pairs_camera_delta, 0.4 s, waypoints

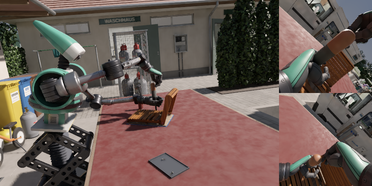R 120 -48 1324, 10 97 22, 96 -15 23, 0, tips 15 67 113, 22 41 122, 5 39 118, -10 43 56, -22 42 51. L 132 59 1304, 28 21 -94, -96 13 -26, 3, tips 17 -34 106, 18 -59 108, 6 -43 74, -10 -40 67, -21 -39 60. Base. Camera 481, -9 -97 -22

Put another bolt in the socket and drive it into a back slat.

R: position x=+0 y=+0 z=+0 thumb thumb_x=+3 thumb_y=+2 thumb_z=-1 index index_x=-2 index_y=-5 index_z=-3 middle middle_x=+0 middle_y=+0 middle_z=+0 ring ring_x=+0 ring_y=+0 ring_z=+0 little little_x=+0 little_y=+0 little_z=+0 | L: position x=+0 y=-1 z=+0 rotation rx=+0.1 ry=+0.1 rz=+0.1 grip=-1 thumb thumb_x=+0 thumb_y=-1 thumb_z=+0 index index_x=+0 index_y=+0 index_z=+0 middle middle_x=+0 middle_y=+0 middle_z=+0 ring ring_x=+0 ring_y=+0 ring_z=-1 little little_x=+0 little_y=+0 little_z=+0 | base forward=+0 left=+0 turn_left=+0.0
